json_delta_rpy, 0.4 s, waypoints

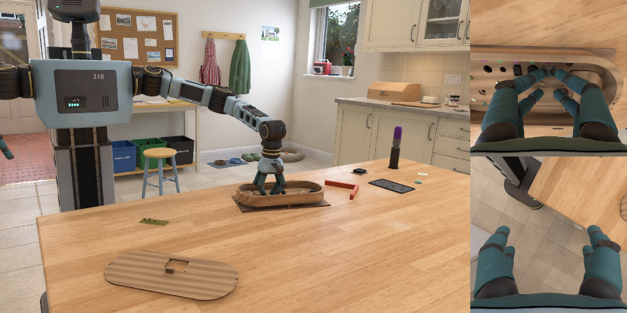R 404 -291 1000, -17 29 -94, 87 50 0, 112, tips 19 -66 131, 19 66 131, -19 66 131, -19 -66 131. L 503 493 800, -2 1 -100, -28 -96 0, 13, tips 19 16 131, 19 -13 130, -19 -16 131, -19 16 131. Base. Camera 1447 -216 1228, -83 50 -25, 51 86 2

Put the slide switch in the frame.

{"right": {"position": {"x": 0.5, "y": 0.9, "z": 0.0}, "rotation": {"roll": -0.1, "pitch": 0.0, "yaw": 0.0}, "thumb": {"thumb_x": 0.0, "thumb_y": 0.2, "thumb_z": 0.1}, "index": {"index_x": 0.0, "index_y": -0.3, "index_z": 0.1}, "middle": {"middle_x": 0.0, "middle_y": -0.4, "middle_z": 0.1}, "ring": {"ring_x": 0.0, "ring_y": 0.3, "ring_z": 0.1}}, "left": {"position": {"x": 0.1, "y": 1.6, "z": 39.6}, "rotation": {"roll": 0.0, "pitch": 0.1, "yaw": 0.1}, "grip": 0.23, "thumb": {"thumb_x": 0.0, "thumb_y": -0.2, "thumb_z": 0.0}, "index": {"index_x": 0.0, "index_y": -10.7, "index_z": 3.4}, "middle": {"middle_x": 0.0, "middle_y": 0.3, "middle_z": 0.1}, "ring": {"ring_x": 0.0, "ring_y": 0.1, "ring_z": -0.1}}, "base": {"forward": 0.0, "left": -0.1, "turn_left": 0.0}}
